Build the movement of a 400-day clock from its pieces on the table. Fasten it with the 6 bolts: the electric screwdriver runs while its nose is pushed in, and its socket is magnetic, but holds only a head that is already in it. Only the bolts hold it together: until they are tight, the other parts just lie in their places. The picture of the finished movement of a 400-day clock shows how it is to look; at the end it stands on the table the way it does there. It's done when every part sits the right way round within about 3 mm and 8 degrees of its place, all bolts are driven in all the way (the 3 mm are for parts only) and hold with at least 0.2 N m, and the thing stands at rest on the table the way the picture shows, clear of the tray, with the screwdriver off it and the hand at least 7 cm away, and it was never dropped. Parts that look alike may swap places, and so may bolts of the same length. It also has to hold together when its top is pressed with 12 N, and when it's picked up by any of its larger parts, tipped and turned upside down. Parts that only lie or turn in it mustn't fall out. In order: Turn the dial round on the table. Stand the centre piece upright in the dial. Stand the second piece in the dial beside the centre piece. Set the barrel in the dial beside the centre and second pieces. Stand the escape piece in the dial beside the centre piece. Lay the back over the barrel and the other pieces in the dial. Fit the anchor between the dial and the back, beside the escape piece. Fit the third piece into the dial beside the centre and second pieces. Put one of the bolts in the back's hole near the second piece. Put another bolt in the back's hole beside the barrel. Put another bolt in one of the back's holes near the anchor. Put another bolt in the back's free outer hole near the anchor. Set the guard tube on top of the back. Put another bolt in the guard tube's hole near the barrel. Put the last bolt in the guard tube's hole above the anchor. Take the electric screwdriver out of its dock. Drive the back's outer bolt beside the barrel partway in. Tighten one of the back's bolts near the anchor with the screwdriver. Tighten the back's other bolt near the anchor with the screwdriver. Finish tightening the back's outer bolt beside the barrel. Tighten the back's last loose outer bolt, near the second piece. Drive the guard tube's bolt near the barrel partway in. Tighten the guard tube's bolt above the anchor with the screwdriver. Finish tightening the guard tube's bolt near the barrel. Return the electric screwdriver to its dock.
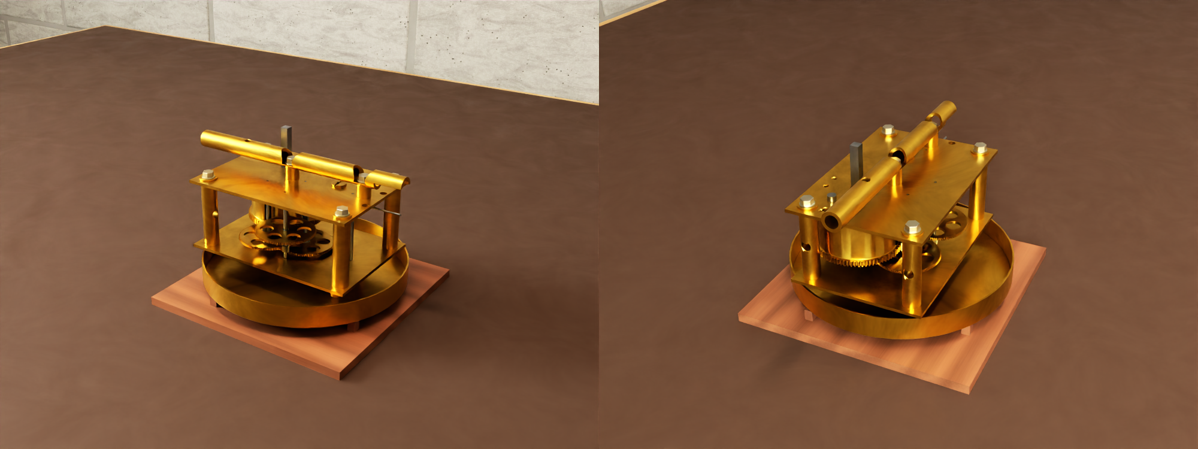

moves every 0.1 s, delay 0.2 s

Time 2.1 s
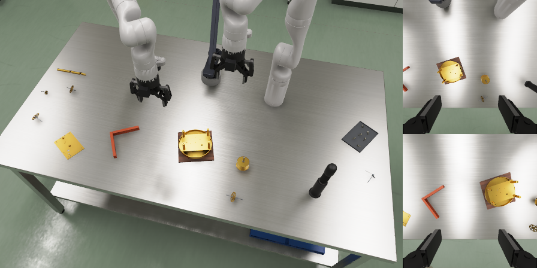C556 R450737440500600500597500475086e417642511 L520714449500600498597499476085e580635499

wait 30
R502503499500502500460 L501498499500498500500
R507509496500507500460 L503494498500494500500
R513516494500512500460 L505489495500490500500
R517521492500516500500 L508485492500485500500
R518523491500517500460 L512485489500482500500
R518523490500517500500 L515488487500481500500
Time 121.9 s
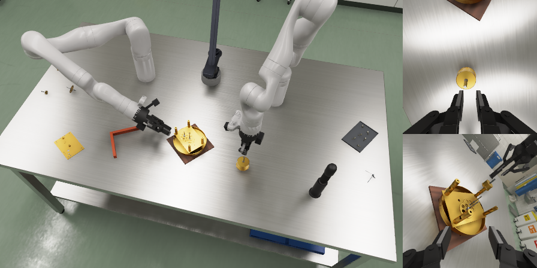C556 R458793447584545470507436424060e328723504 L537780416501600500540500591020e577647458

L499502498500483500500
L499501497500483500500
L499503497500484500500
L499505498500485500500
L500508498500489500500
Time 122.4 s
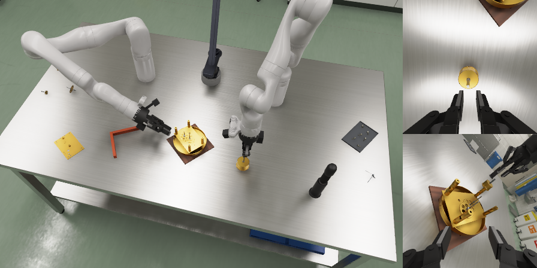C556 R458793447584545470507436424060e328723504 L537781414501600500510500599020e574647458

L500511499500494500500
L500515500500498500500
L500517500
L501517500
L500515500
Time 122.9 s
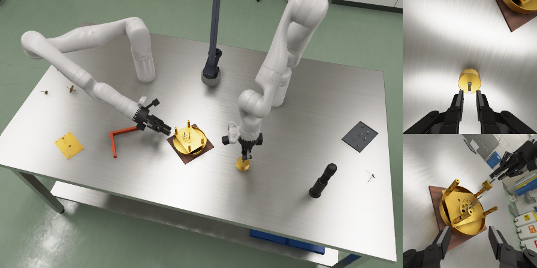C556 R458793447584545470507436424060e328723504 L537787413501600500496500600020e571649455

L500510500
L500506501
L499502500499500500479
hold
L500500500
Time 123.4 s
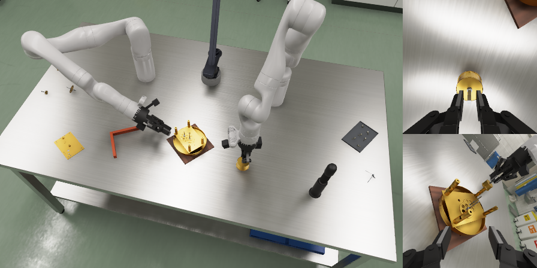C556 R458793447584545470507436424060e328723504 L537793413501600500497500600020e569651451

hold
hold
hold
hold
hold
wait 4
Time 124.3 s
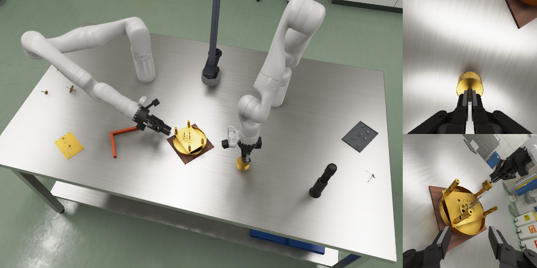C556 R458793447584545470507436424060e328723504 L537793413501600500497500600004e569651451

hold
Le506501497
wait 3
L500495500
L499488500
L499482500500502501500
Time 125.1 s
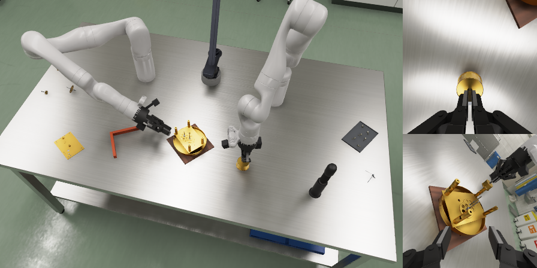C556 R458793447584545470507436424060e328723504 L537793413501600500497501600004e571652450

L498479501500506501500
L497480503500510500500
L495480504500514500500
L494483505500517501500
L493483505500518502500
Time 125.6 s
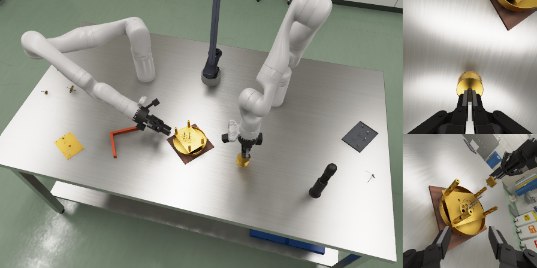C556 R458793447584545470507436424060e328723504 L536784414501600499505501600004e574648455

L493484506500517501500
L493486506500516501500
L492486506499516501500
L491487507499517501500
L490486508499518501500
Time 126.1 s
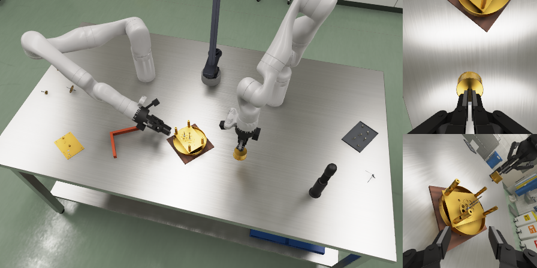C556 R458793447584545470507436424060e328723504 L532776417499600498535502594004e578646460

L490486508500518500500
L489487508500518501500
L488488509499517501500
L488490509499517501500
L487490510499518501500
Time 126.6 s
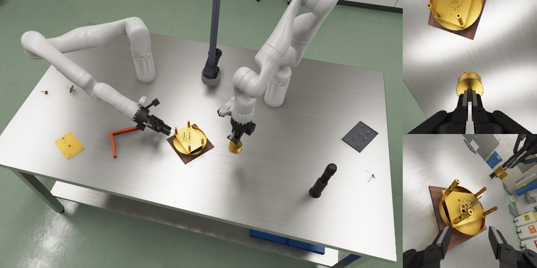C556 R458793447584545470507436424060e328723504 L527769421497600498563504578004e580644464

L488491509499517501500
L487491510499517501500
L487493511499517500500
L486493511498518501500
L486494511498518501500
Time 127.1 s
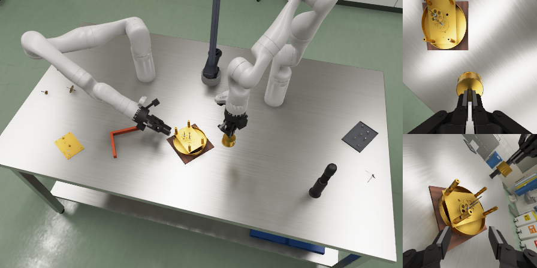C556 R458793447584545470507436424060e328723504 L521764426494600497584507554004e581643466

L486494512499518501500
L486495512499518501500
L486496511498517501500
L486497511498516501500
L485498512498517500500
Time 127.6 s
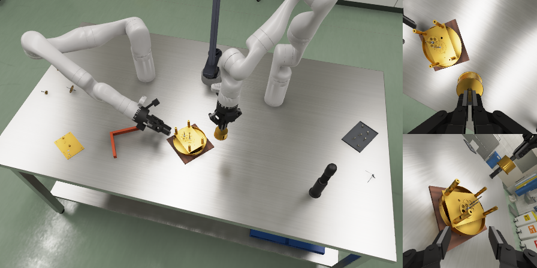C556 R458793447584545470507436424060e328723504 L514761432492600496597509524004e581643466

L485498512498518501500
L484499512498519501500
L485500512498518501500
L485501512498518500500
L485501512498518501500
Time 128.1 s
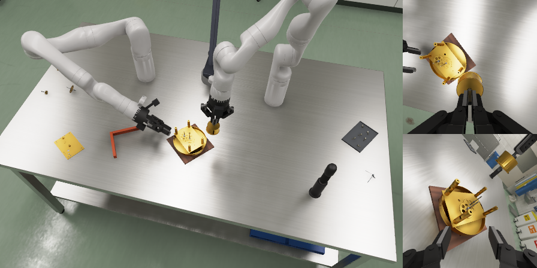C556 R458793447584545470507436424060e328723504 L506760438489599495599510492004e580644464

L485503512498517501500
L486503511497517501500
L487504511497517501500
L486505511497518501500
L486507511497518500500
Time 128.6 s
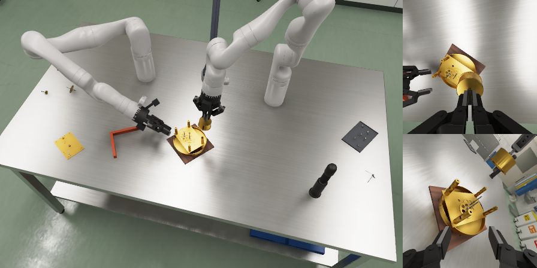C556 R458793447584545470507436424060e328723504 L498762444487599495591510461004e577646460

L486508511497518500500
L487509511497518501500
L489510510497517501500
L491510508498515501500
L492512506498513501500
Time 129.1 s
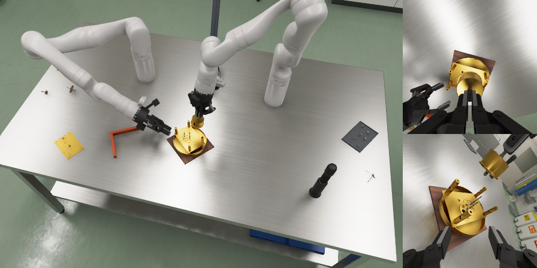C556 R458793447584545470507436424060e328723504 L491766450484599495573508433004e572649455

L494518505498511500500
L496523503498507500500
L498525501
L500523500
L500518500
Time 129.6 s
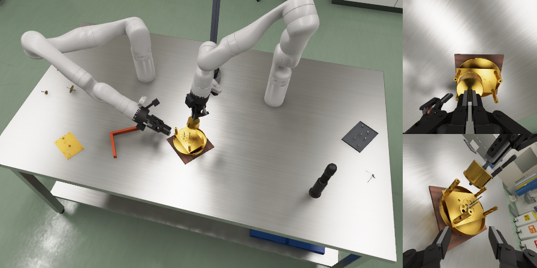C556 R458793447584545470507436424060e328723504 L487774453483598495557505418004e566653450

L500511500
L501506500
L500503500
hold
hold
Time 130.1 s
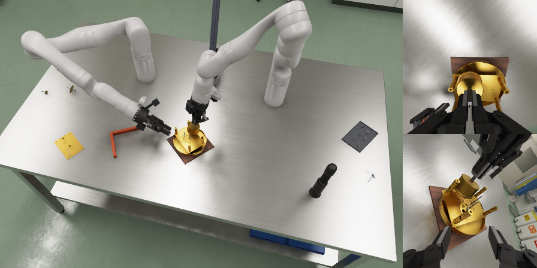C556 R458793447584545470507436424060e328723504 L487783453482598494557505418004e561655447

hold
hold
L500499500500501500500
hold
hold
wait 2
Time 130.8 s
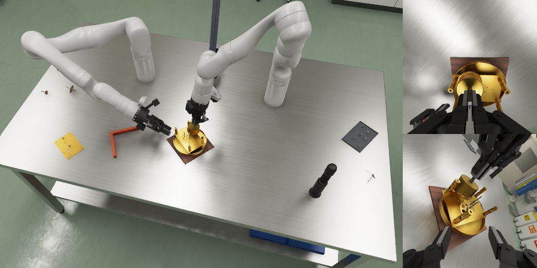C556 R458793447584545470507436424060e328723504 L487783453482598494556505417004e561656447

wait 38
L500500500500499500500
hold
hold
hold
hold
hold
hold
L499500500
L498500499
L496500499
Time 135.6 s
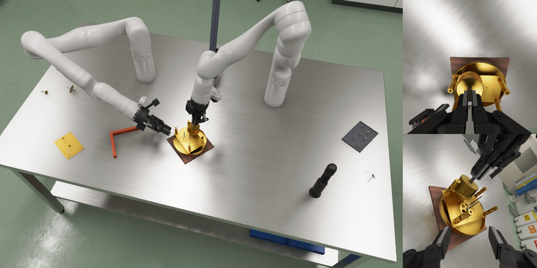C556 R458793447584545470507436424060e328723504 L487783453482598494557505418004e561656447

L494500499
L492500499
L493501498
hold
L498500500
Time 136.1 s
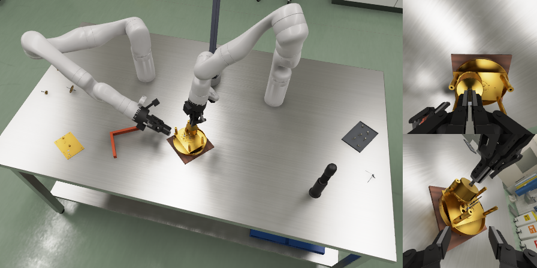C556 R458793447584545470507436424060e328723504 L485784452483598494557505418004e559657446

hold
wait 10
L500500499
L500500499501500500500
hold
hold
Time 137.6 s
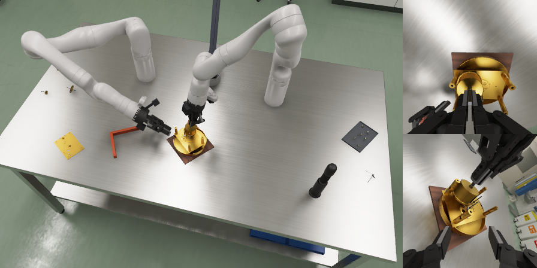C556 R458793447584545470507436424060e328723504 L484784452482598494557505418004e558657446

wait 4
L500500500
L500501500
L500502500
L501501501
hold
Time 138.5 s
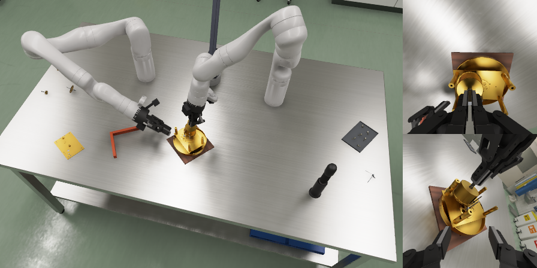C556 R458793447584545470507436424060e328723504 L484784452483598495557506418004e558658445

L501500500
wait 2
L500500500
hold
Le501504494
hold
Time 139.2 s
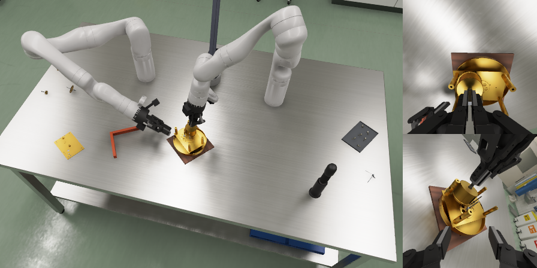C556 R458793447584545470507436424060e328723504 L484785452482598495557506418004e559658445

hold
hold
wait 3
L500500500500500499500
L499500500501500497500
L497500499501500496500
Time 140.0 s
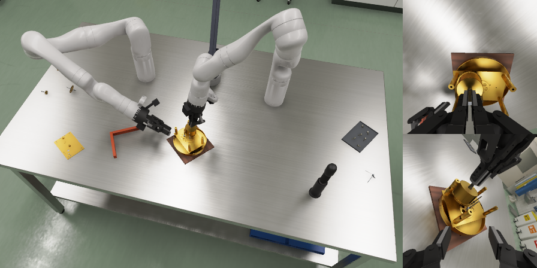C556 R458793447584545470507436424060e328723504 L484785452482598495557506418004e559659443

L497500499501500495500
L497500500501500495500
L497500499501500496500
L497500499500500496500
L497500499500500496500
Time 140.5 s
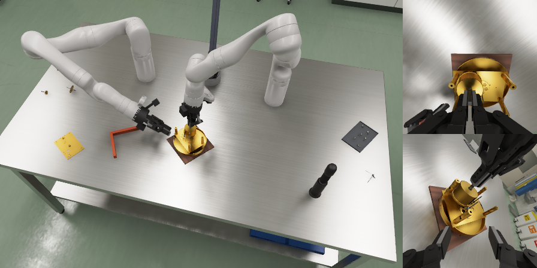C556 R458793447584545470507436424060e328723504 L483784452490599497557503418004e554662441

L496500499500500496500
L497500499501500496500
hold
L499500500
L499500500
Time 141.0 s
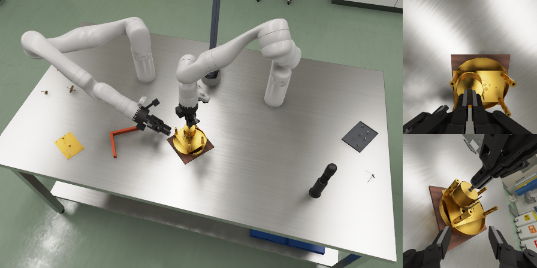C556 R458793447584545470507436424060e328723504 L481784451498600498557500418004e549665440

hold
L499500500500500500500
hold
hold
hold
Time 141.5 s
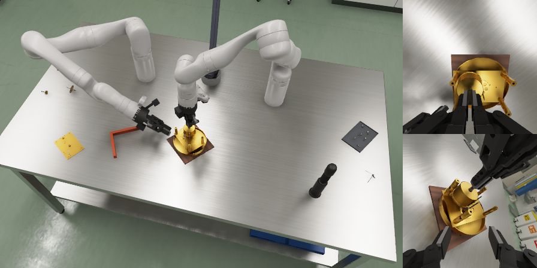C556 R458793447584545470507436424060e328723504 L481784451499600499557500418004e548665440

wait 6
L500500500500500500514
L500500500500500500505
hold
hold
hold
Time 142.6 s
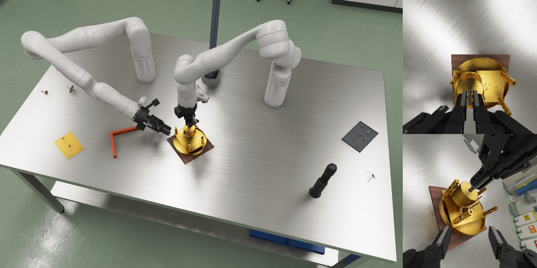C556 R458793447584545470507436424060e328723504 L481784451499600499557499418019e548666440

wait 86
L500500500500500500489
hold
hold
hold
hold
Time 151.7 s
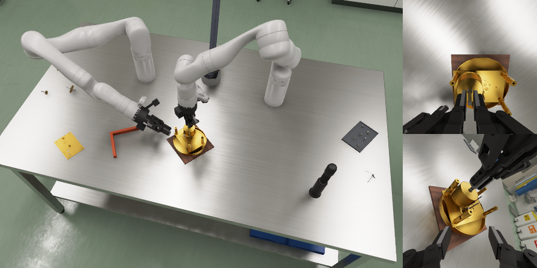C556 R458793447584545470507436424060e328723504 L481784451499600499557499418005e548666440

hold
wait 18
L500500500500499500500
L500500500500497500500
L500500500500497500500
L500500500500498500500
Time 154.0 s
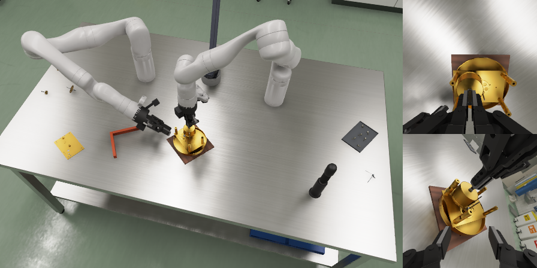C556 R458793447584545470507436424060e328723504 L481784451499600499558499419004e548665440

hold
hold
hold
hold
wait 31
L500500500500499500500
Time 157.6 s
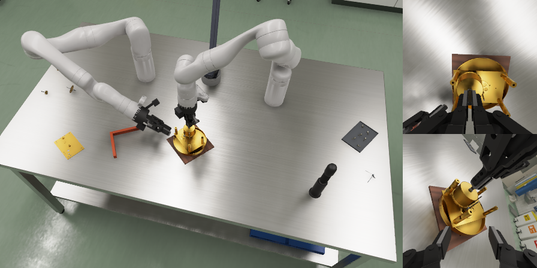C556 R458793447584545470507436424060e328723504 L481784451499600499560499420004e548665440

L500500500500498500500
L500500500500497500500
hold
hold
hold
hold
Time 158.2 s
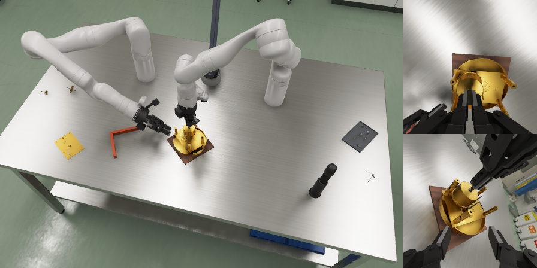C556 R458793447584545470507436424060e328723504 L481784451499600499563499422004e548665441

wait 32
L500500500500502500500
L500500500500503500500
L500500500500503500500
hold
hold
hold
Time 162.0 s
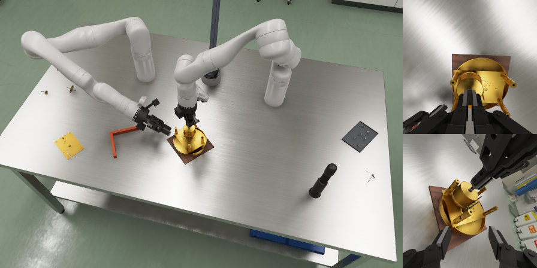C556 R458793447584545470507436424060e328723504 L481784451499600499560499420004e548665440

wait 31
L500500500500500500514
L500500500500500500505
hold
hold
hold
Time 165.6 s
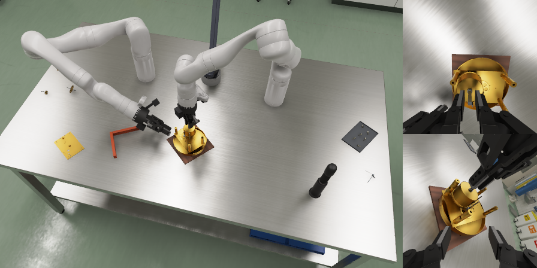C556 R458793447584545470507436424060e328723504 L481784451499600499560499420009e548665440

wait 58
R500500500500500500490
R492500504502501501500 L500499500
R481500509504502503500 L500496500
R467499515506503504500 L500492500
R458499520508504505500 L500488500
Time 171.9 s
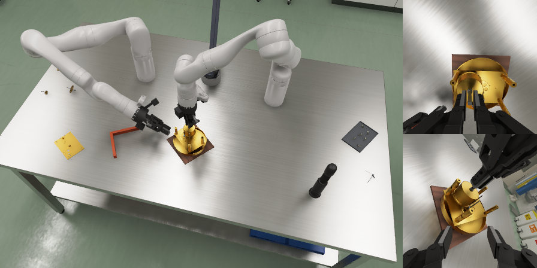C556 R456793448583546470507437422049e328722504 L481784451499600499560499420011e548665440

R452499522510505506500 L500481500
R453499522510505507500 L499472499
R452499521510505507500e514449535 L500468499
R452498522509505507500 L500470500
R450498522509506507500 L500478500
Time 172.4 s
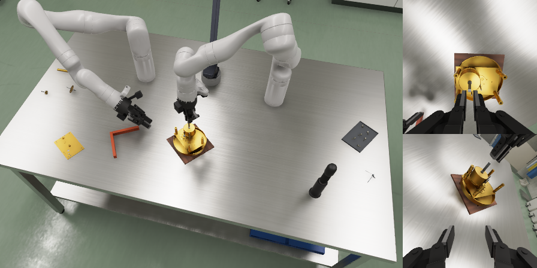C556 R433793458575559471505450413050e328700524 L481774451499600498560499420011e551662443

R450499523510506507500 L499487500
R450499522510506507500e523462524 L500495500
R451499522509506507500
R450499522508507507500
R449499522508507507500e523473515 L500500500
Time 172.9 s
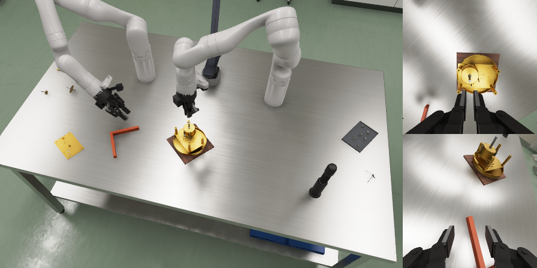C556 R407792469564572474500465406050e337678541 L481766451499600499560500420011e554659446

R449499523509507507500
R449499524509507507500
R451500522508507507500
R454500520507506507500
R455500519507507507500
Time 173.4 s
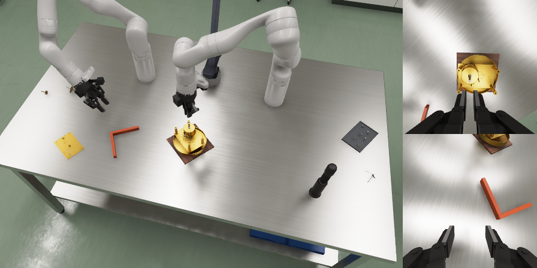C556 R381791481551583477491478403050e348665550 L481766451499600498560499420011e554659446

R452500521507508508500
R451499522507508508500
R450498523506508508500
R450498523506508508500
R450499523506508508500
